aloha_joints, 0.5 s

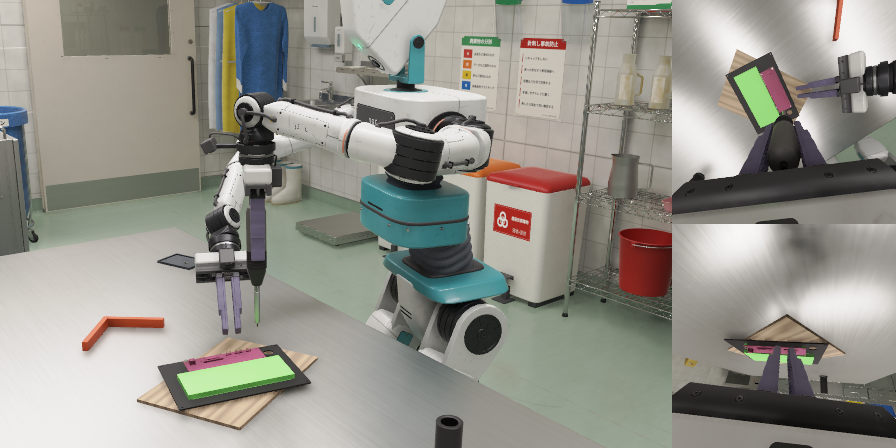R joints 75 11 -104 71 114 -24 138, 522 161 811, 13 76 -63, -99 17 0, 13. L joints 96 45 -84 95 95 -100 37, 486 235 989, 1 0 -100, -22 -98 0, 38. Torso joints 342. Base. Camera 830 1484 1400, -36 -89 -27, -93 37 1
[1.683, 0.793, -1.469, 1.656, 1.662, -1.740, 0.654, 0.30, 1.304, 0.184, -1.810, 1.236, 1.988, -0.417, 2.415, 0.11, 0.342, 0.000, 0.000, 0.000]

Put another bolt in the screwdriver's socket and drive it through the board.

[1.605, 0.856, -1.506, 1.698, 1.605, -1.657, 0.706, 0.22, 1.232, 0.131, -1.794, 1.139, 1.982, -0.414, 2.358, 0.11, 0.345, 0.000, 0.000, 0.000]
